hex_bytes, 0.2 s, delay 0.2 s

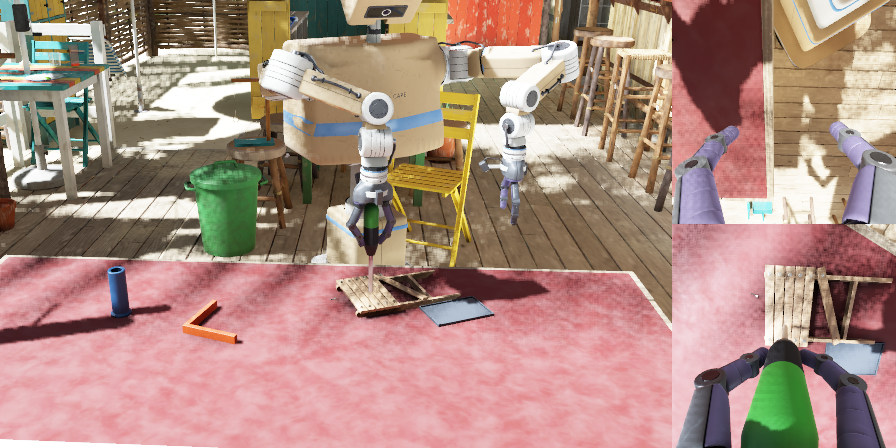R 84 649 1523, -1 100 5, 94 0 34, 28, tips 0 -23 146, 0 22 146. L 460 677 1781, 0 100 0, -1 0 100, 100, tips 0 58 146, 0 -58 147. Base. Camera 828, 0 37 93, 100 0 0

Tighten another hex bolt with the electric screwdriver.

7CF810849800800800E58800800800800800800800800800800800800357800800800800800800800800800
